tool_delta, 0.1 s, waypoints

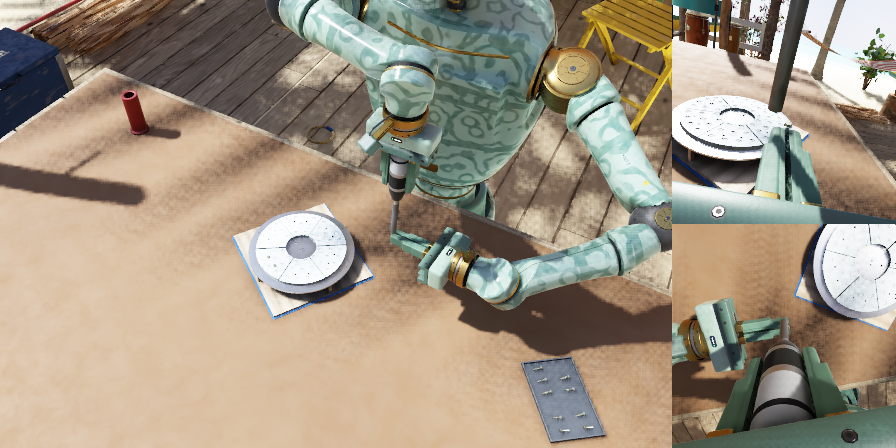R 106 698 719, 1 100 0, -87 1 50, 33. L 118 858 727, -82 7 57, 57 0 82, 2. Base. Camera 976, 0 75 66, 100 0 0

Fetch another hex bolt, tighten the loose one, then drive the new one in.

R500500499500500500490 L500500500500500500501 B500501500
